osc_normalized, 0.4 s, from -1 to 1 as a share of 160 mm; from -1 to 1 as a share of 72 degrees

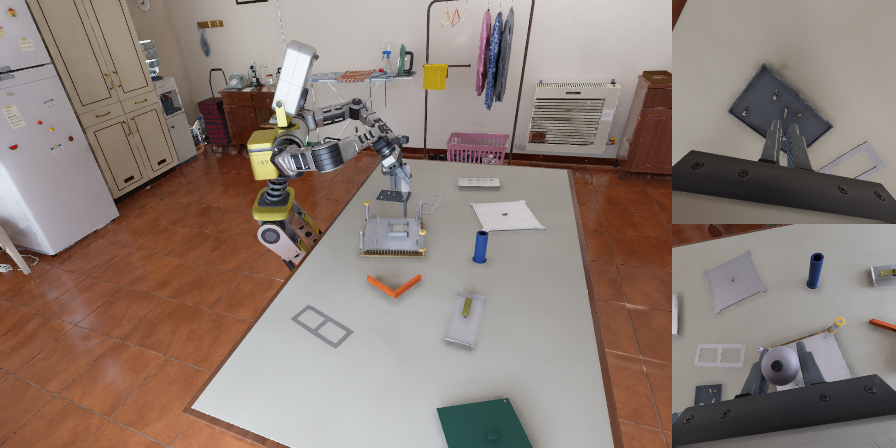R 495 -242 249, 55 -15 -82, -26 -97 0, 35. L 483 94 51, -1 1 -100, 99 12 -1, 10. Base. Camera 296 -1560 873, -6 85 -52, 100 1 -9

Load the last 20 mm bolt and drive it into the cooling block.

[0.004, 0.005, -0.018, 0.000, 0.000, 0.000, 0.74, 0.000, 0.014, -0.063, 0.000, 0.000, 0.000, 0.83, 0.000, 0.000, 0.000]
